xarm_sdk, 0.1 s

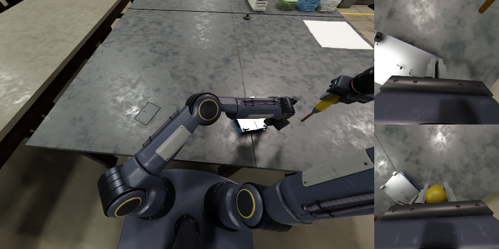R 466 -519 271, 38 -17 -91, -40 -92 0, 34. L 456 -384 86, 31 -34 -89, -80 -59 -6, 6. Base. Camera 40 4 691, 51 6 -86, 11 -99 0
right.set_servo_cartesian([465.9, -519.4, 271.0, -179.9, -24.7, -23.6])
right.set_gripper_position(264)
left.set_servo_cartesian([455.8, -383.5, 85.6, -176.4, -27.3, -55.3])
left.set_gripper_position(48)
base.move(0.0, 0.0, 0.0)

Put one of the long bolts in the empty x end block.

right.set_servo_cartesian([465.7, -519.3, 272.0, -180.0, -24.7, -23.6])
right.set_gripper_position(3)
left.set_servo_cartesian([455.6, -382.7, 81.6, -176.4, -27.3, -55.3])
left.set_gripper_position(2)
base.move(0.0, 0.2, 0.0)
